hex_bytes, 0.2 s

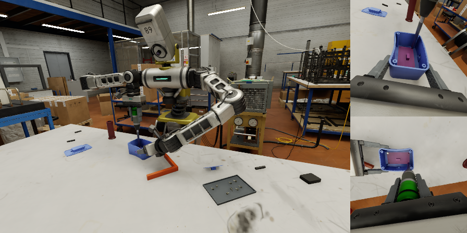R -208 234 793, 0 100 -1, -90 0 43, 35. L -152 364 718, -62 42 66, 73 0 69, 81. Base. Camera 406, -1 28 96, 100 5 0

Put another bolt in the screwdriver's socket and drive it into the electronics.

7FF7FF821800800800C6B8008008008008008005AF800800800
